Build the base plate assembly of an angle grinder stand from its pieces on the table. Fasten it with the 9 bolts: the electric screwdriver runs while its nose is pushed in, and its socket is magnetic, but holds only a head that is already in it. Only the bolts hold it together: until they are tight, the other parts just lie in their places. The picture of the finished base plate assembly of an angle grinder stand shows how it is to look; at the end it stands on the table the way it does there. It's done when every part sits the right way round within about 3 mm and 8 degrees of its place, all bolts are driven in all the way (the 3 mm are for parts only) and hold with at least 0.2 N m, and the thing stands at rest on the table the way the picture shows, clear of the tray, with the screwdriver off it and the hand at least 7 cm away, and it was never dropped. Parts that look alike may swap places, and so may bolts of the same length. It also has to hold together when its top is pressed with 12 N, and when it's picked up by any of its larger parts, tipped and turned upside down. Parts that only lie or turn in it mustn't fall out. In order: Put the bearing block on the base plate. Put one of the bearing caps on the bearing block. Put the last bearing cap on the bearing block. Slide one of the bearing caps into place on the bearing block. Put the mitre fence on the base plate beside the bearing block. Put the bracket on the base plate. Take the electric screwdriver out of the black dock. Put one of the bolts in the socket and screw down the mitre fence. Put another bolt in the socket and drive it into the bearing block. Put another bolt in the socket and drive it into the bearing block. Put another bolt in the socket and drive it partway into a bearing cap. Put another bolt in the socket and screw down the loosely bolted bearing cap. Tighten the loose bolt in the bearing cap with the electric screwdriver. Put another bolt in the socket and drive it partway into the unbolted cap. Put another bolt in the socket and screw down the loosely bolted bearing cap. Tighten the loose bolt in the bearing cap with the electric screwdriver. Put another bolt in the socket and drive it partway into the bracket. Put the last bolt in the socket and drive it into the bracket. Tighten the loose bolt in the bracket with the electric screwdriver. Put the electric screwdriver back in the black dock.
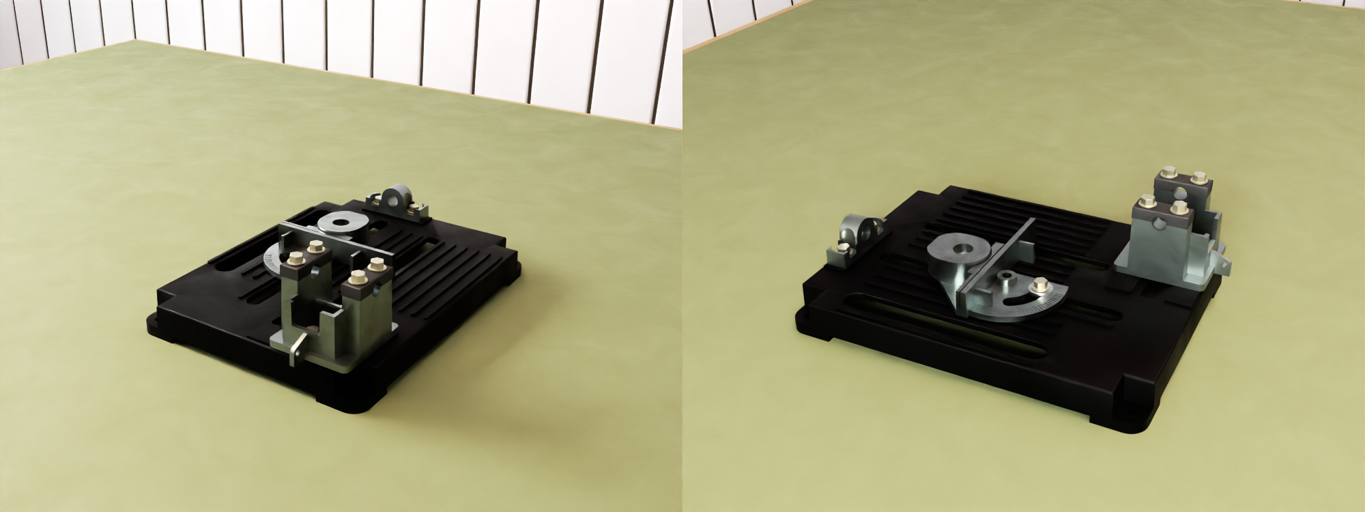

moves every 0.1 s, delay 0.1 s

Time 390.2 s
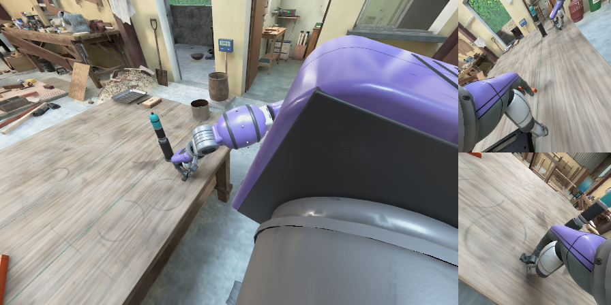C545 R457623341500600501407500537006t515531624i515561626m507543574r490540566e551551340 L367605217498600503497503400051t515498625i515409625m507456575r490460566e422564147 E436545

Rt500504500i501497500
Rt500503499i500495498
Rt500507498i501491497m500500498r500500498
Rt501511496i502487495m500500497r500500497
Ri502489496m500500497r500500497
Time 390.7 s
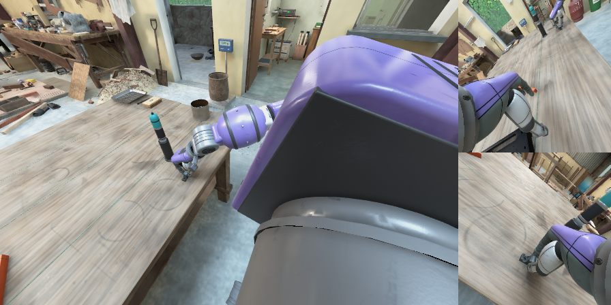C545 R457623341500600501407500537002t515533625i516557626m507543574r490540566e551551340 L367605217498600503497503400051t515498625i515409625m507456575r490460566e422564147 E436545

Rt501512496i502488496m500500497r500500497
Rm500500497r500500497
Rm500500497r500500497
Ri502489496m500500497r500500497
Rm500500497r500501497
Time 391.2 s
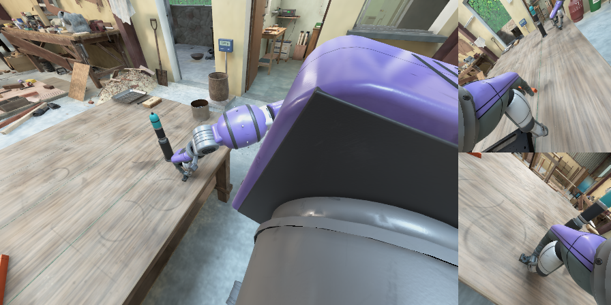C545 R457623341500600501407500537001t515534624i516556625m507544569r490541560e551551340 L367605217498600503497503400051t515498625i515409625m507456575r490460566e422564147 E436545

Rm500500497r500501497
Rm500500497
Rr500501499
Rt502512497m500501498r500501499
R500500500r500501499
R500497500
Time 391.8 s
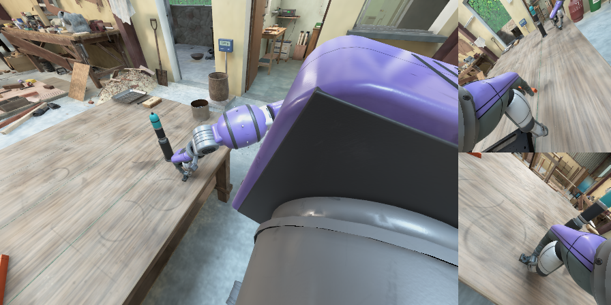C545 R457623341500600501407500537001t515534624i516556625m507544564r490542556e551551340 L367605217498600503497503400051t515498625i515409625m507456575r490460566e422564147 E436545

R500493500t502511496
R500489500
R500485499
R500483499
R500484500
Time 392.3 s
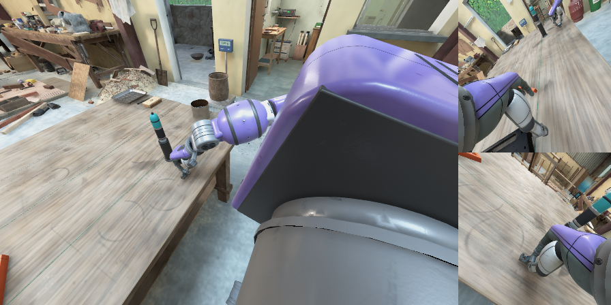C545 R457617340500600501407500537001t516534624i516556625m507545563r490543556e551548341 L367605217498600503497503400051t515498625i515409625m507456575r490460566e422564147 E436545

R500491500
hold
hold
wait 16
B501502500
B502505500
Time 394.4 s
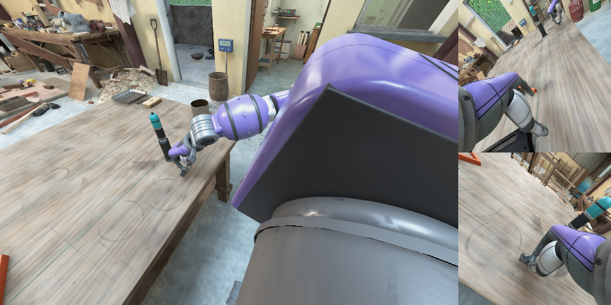C545 R457614340500600501407500537001t516534624i516556625m507545563r490543556e551546341 L367605217498600503497503400051t515498625i515409625m507456575r490460566e422564147 E436545

Rt501512497 B502510500
B503514500
B505518500
B506521500
R499500500 B507525500
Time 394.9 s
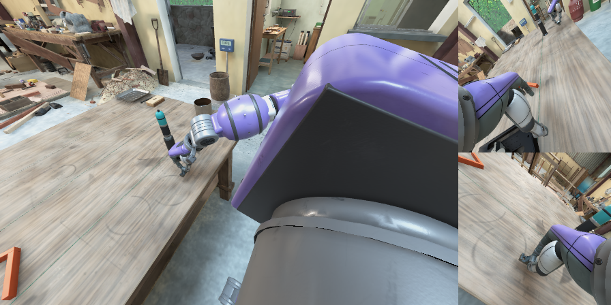C545 R456614341500600501407500537001t515534624i516556625m507545563r490543556e551545343 L366605219498600503497503400051t515498625i515409625m507456575r490460566e421563149 E436545

B508528500
B508531500
B509533500
B509535500
B510536500
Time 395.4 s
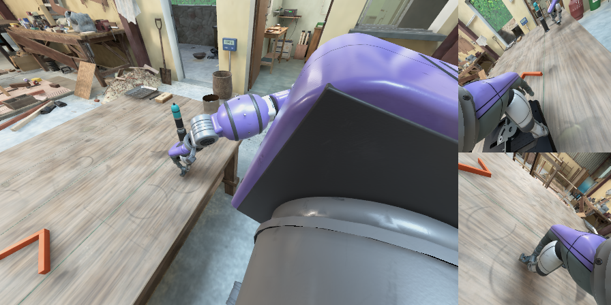C545 R455613340500600501407500537001t515534624i516556625m507545563r490543556e551545342 L365604217498600503497503400051t515498625i515409625m507456575r490460566e420562148 E436545

B510538500
B511538500
B511539500
B510538500
B510538501
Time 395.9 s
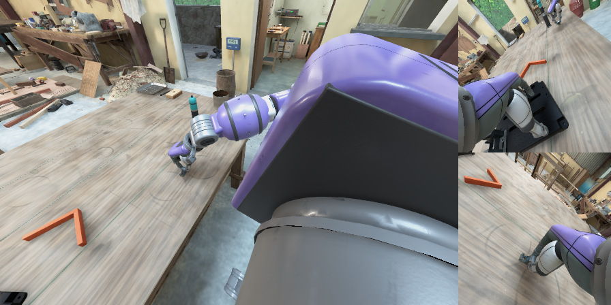C545 R457614340500600501407500537001t515534624i516556625m507545563r490543556e553545343 L368605217498600503497503400051t515498625i515409625m507456575r490460566e423563149 E436545

B510536501
B509534500
B508532500
Ri502490496 B508530500
Rt502512496 B508528500
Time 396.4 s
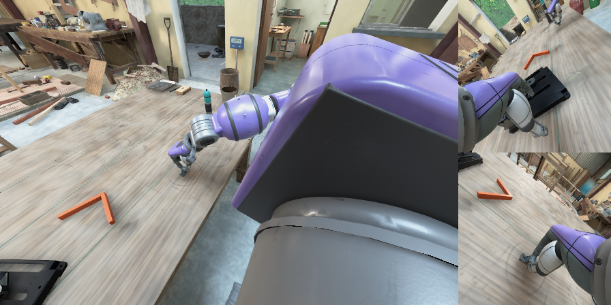C545 R454612343500600501407500536001t515534624i516556625m507545563r490543556e550544346 L366604219498600503498503400051t515498625i515409625m507456575r490460566e422562150 E436545

B507524500
B506521500
B504517500
B503513500
B502509500
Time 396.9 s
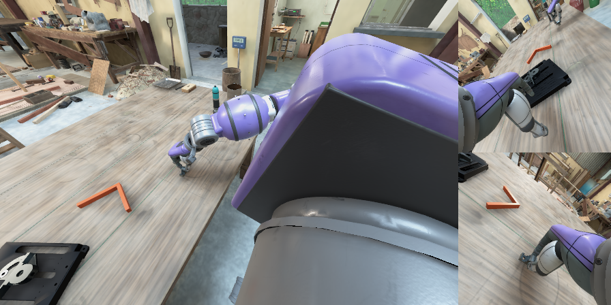C545 R457612341500600501407500536001t516535624i517556625m507545563r490543556e552544343 L368604217498600503498503400051t515498625i515409625m507456575r490460566e424562148 E436545

hold
hold
hold
hold
hold
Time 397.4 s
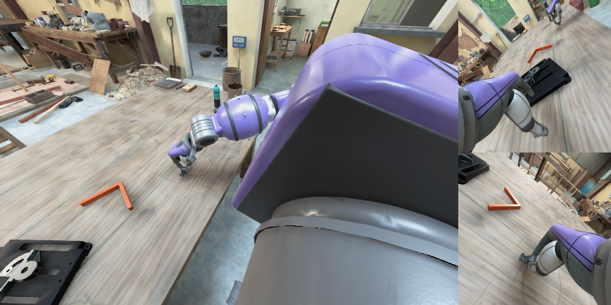C546 R457613341500600501407500536001t516535624i517556625m507545563r490543556e552544343 L368604218498600503498503400051t515498625i515409625m507456575r490460566e423562148 E436546

hold
hold
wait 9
E505500
E523500
E551500
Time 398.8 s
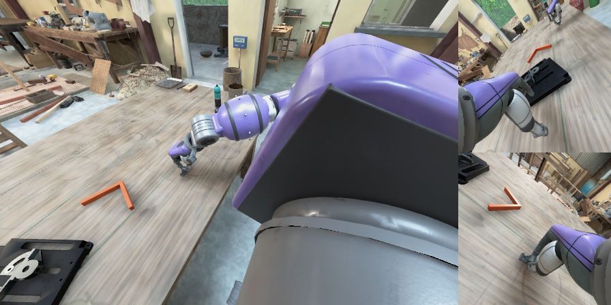C545 R458612341500600501407500536001t516535624i517556625m507545563r490543556e552544343 L368604218498600503497503400051t515498625i515409625m507456575r490460566e423562148 E437545

Ri501489497 E583499
E613499
E636499
E651499
E658499
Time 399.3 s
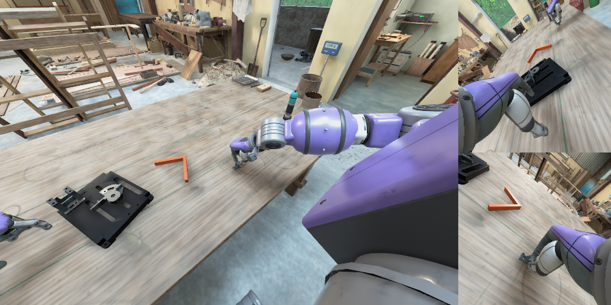C545 R508610347501600500431500572001t516535624i516557626m507545563r490543556e594542308 L375602273499600504455503411051t515498625i515409625m507456575r490460566e394560187 E466545

E655499
E640499
E617499
E587500
E553500
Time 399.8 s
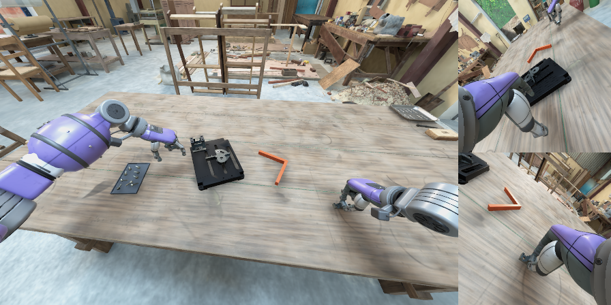C545 R590615307501600500503500600001t516535624i516557626m507545563r490543556e622547219 L444607351502600503405503469051t515498625i515409625m507456575r490460566e396565276 E510545

hold
hold
hold
hold
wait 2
Ri502489496
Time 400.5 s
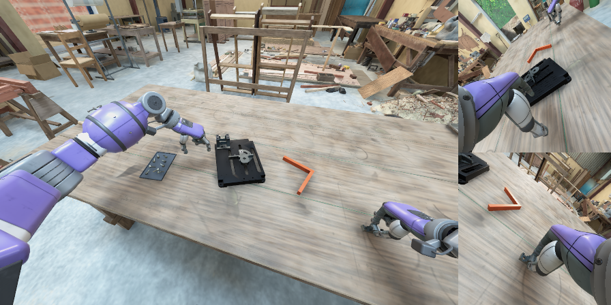C545 R603612288501600500521500598001t516535624i516557626m507545563r490543556e619544195 L467603357503600503401503487051t515498625i515409625m507456575r490460566e406562293 E518545

hold
hold
Ri501489496
hold
hold
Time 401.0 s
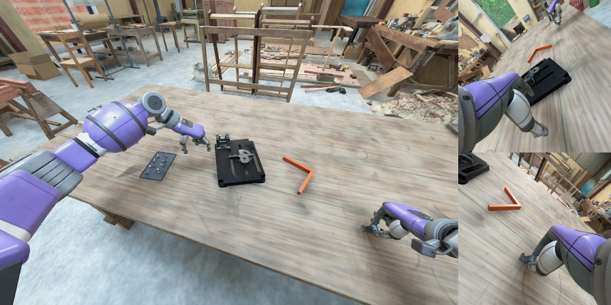C545 R603612288501600500521500598001t516535624i516556626m507545563r490543556e619544195 L467603357503600503401503487051t515498625i515409625m507456575r490460566e406562293 E518545

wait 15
Rt501511496
hold
hold
hold
hold
hold
hold
hold
hold
hold
Rt500511497
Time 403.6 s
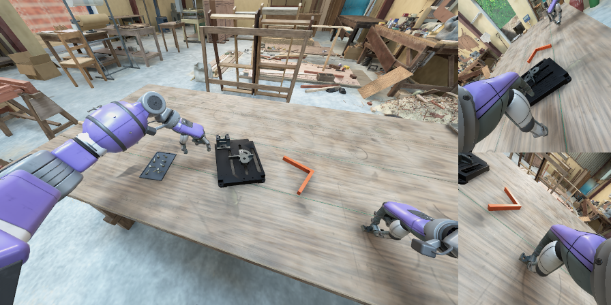C545 R603612288501600500521500598001t516535624i516556626m507545563r490543556e619544195 L467603357503600503401503487051t515498625i515409625m507456575r490460566e406562293 E518545

hold
hold
hold
hold
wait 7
R493499503500499500500
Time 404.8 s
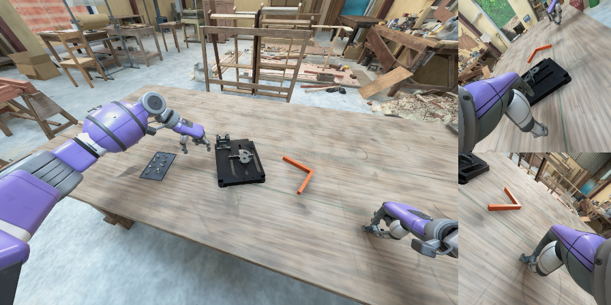C545 R603612288501600500521500598001t515534624i516556626m507545563r490543556e619544195 L467603357503600503401503487051t515498625i515409625m507456575r490460566e406562293 E518545

R484497508500497500500t502511496
R474494515500496499500
R464492521500495499500
R457491524500495500500t501511497
R456490524500495500500
